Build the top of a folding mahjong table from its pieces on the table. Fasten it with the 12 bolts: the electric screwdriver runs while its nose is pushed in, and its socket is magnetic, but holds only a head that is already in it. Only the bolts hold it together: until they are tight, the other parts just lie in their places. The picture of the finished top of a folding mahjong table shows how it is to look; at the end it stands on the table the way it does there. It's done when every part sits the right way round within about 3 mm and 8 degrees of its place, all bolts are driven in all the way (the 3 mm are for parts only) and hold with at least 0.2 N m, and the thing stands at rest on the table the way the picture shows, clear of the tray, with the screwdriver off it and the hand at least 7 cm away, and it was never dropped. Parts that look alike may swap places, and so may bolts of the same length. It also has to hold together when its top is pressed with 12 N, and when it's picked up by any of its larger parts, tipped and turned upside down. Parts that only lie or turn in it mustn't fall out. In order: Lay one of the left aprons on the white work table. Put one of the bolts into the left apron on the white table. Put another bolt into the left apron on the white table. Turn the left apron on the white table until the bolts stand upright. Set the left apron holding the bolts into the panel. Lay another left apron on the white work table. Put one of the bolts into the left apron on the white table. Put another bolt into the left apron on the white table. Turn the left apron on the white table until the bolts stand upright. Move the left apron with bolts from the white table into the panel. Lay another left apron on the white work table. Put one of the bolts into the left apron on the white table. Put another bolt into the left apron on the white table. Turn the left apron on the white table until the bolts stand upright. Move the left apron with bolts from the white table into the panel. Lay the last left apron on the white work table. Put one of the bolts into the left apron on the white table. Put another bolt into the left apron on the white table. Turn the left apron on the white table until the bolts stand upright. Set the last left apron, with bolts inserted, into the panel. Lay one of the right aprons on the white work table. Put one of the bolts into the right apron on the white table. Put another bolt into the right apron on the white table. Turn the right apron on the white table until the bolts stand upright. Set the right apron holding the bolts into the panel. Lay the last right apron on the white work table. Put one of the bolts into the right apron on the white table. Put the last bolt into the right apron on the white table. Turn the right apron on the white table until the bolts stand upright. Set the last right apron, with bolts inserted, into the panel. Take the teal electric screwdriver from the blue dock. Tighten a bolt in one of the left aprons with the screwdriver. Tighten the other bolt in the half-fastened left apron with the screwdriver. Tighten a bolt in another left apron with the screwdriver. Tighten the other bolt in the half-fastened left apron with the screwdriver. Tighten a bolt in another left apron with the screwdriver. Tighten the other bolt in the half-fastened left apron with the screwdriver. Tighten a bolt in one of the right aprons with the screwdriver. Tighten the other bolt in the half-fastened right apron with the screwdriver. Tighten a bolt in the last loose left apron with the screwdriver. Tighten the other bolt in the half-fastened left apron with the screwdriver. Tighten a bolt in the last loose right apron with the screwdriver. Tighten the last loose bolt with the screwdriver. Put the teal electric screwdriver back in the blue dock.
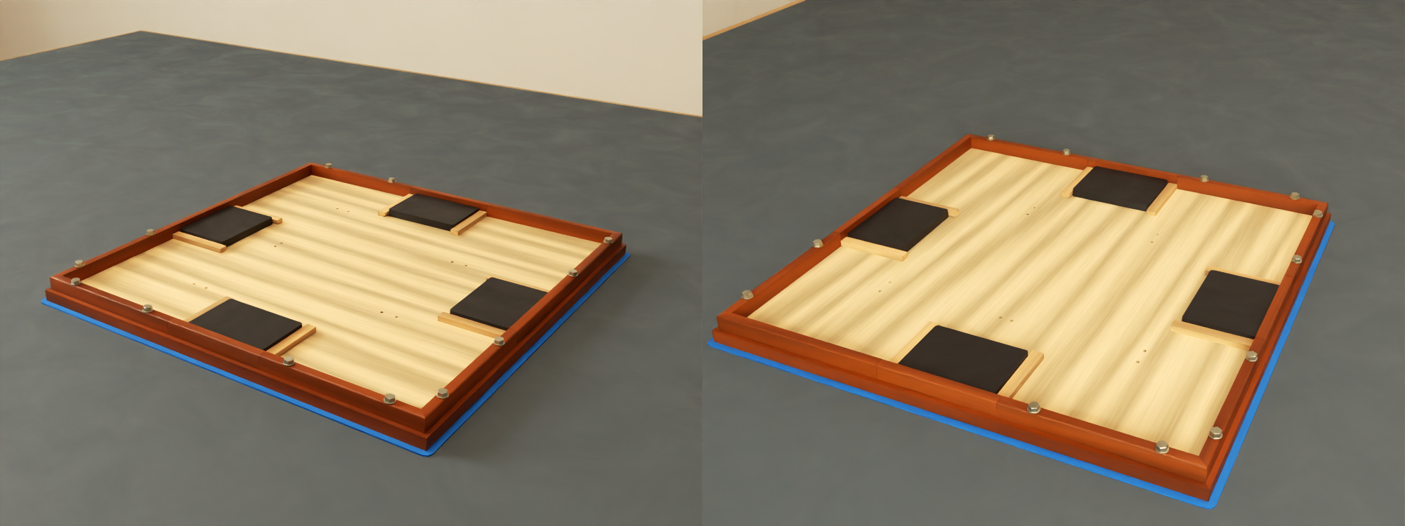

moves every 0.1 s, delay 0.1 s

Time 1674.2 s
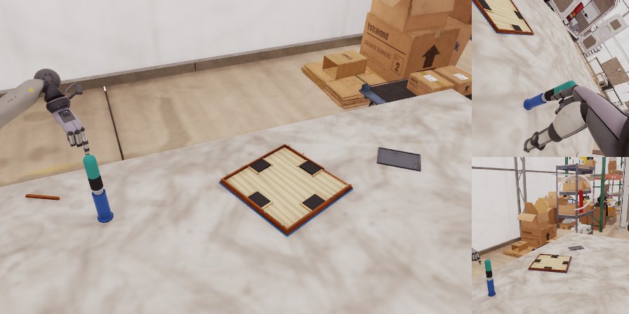C537 R388672495497600498570501429054t513494604i512583605m505537562r491533555e319647462

R490520498500470500500t500512488i500489489
R488525497501463499500t501511491i501490493
R486527497501460499500t501511496i501490498
R485528497501459499500t501509498i501490499
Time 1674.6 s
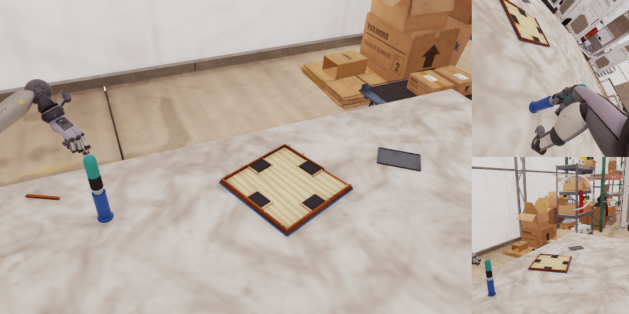C537 R385679494497600498589501453029t513510592i513567592m505537562r491533555e310655458

R485528498501458500500t501510499i501494499
R484528498501458500500t500506500
R483528499501458500500t499497499i500498499
R482528499501458500500t500497499i501496499m500500497r500500498
